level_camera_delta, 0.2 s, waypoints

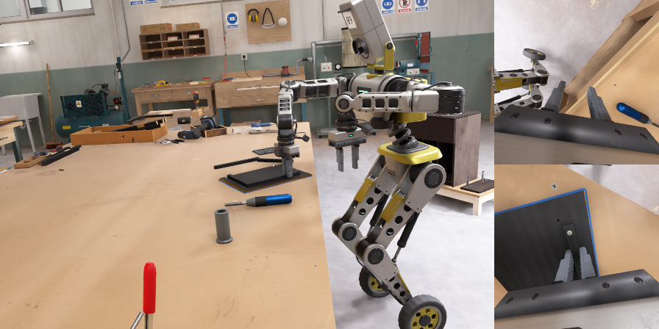R 121 497 1664, 0 100 0, 48 0 -88, 14. L 295 399 1365, 0 100 0, -94 1 -34, 42. Base. Camera 521, -2 26 97, 100 8 0

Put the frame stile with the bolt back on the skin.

R500501500500500500520 L500500500 B500500500
